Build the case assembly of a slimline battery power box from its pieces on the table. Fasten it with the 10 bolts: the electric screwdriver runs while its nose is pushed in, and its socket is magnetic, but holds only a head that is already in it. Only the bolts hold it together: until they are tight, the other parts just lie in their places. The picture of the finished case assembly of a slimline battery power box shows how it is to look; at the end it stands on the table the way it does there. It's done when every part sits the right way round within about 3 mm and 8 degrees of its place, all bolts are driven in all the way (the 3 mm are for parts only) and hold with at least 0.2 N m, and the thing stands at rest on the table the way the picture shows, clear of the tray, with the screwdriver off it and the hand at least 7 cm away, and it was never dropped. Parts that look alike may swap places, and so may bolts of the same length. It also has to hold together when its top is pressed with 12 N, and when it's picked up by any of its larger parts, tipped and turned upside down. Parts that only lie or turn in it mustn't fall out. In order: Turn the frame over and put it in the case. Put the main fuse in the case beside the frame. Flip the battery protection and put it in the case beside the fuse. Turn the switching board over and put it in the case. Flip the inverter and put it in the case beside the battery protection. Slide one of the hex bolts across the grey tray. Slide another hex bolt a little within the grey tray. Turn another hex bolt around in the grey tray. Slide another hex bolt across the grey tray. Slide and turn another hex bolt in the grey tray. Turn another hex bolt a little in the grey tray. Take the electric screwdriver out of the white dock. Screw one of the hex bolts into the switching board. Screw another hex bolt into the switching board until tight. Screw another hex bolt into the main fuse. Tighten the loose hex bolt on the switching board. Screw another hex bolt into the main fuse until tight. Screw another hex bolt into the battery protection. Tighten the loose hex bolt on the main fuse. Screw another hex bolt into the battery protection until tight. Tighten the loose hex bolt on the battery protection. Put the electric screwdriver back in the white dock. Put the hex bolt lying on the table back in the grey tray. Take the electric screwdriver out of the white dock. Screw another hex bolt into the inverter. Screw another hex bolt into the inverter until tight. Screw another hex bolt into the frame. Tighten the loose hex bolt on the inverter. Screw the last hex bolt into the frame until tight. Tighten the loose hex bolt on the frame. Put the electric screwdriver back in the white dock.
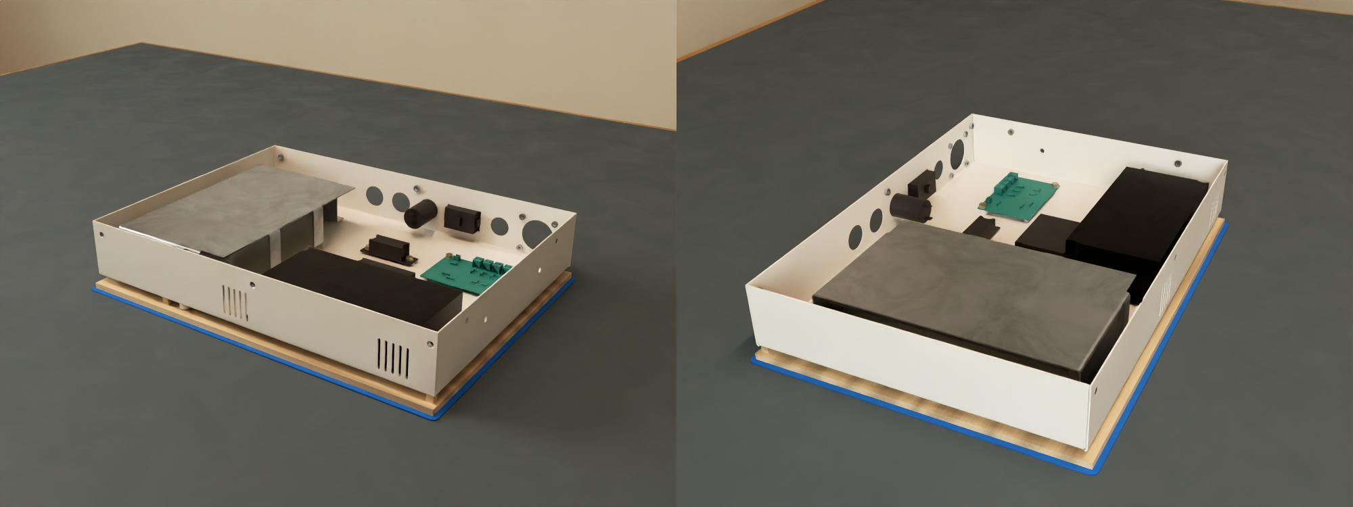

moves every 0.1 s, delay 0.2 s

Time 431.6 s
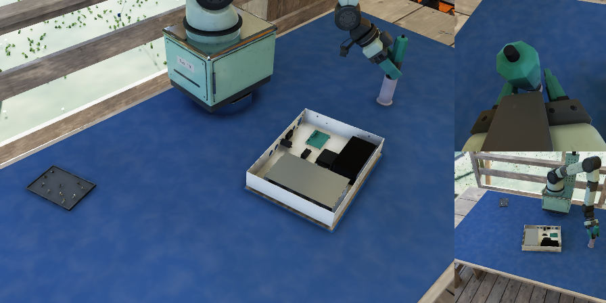C543 R631683533571567481473500404056e569565552

R500500500499499500460
R500500500500500500460
R500500500500500500460
R500500501500500500490
R500500501500500500490
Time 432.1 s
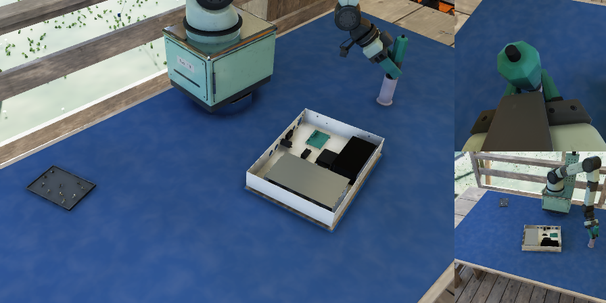C543 R631683533572567480474500403038e569565552

R500499501501500500490
R500496501
R500492501
R500484500
